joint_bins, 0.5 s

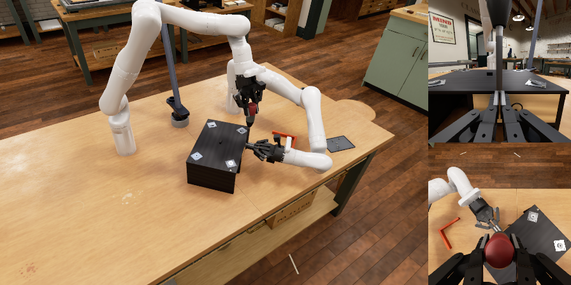R joints 40 31 -32 72 39 74 105, 450 103 320, 40 1 -92, 1 -100 -1, 36. L joints -16 95 -55 51 -14 109 120, 465 116 128, -76 -65 7, -65 76 0, 2. Camera 1112 -519 932, -62 42 -66, 54 84 2

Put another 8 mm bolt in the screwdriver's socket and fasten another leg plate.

128 128 128 127 128 129 128 77 128 128 128 128 128 128 128 8
